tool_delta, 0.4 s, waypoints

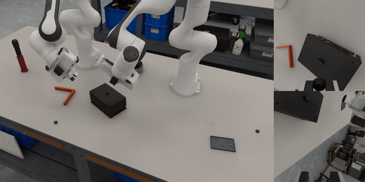R -314 703 993, 71 58 -40, 55 -81 -20, 29. L -108 737 1012, -31 82 47, 83 48 -29, 17. Camera 1697, 0 63 78, 100 -1 0

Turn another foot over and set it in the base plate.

R463455512508501548499 L497546533457474500483
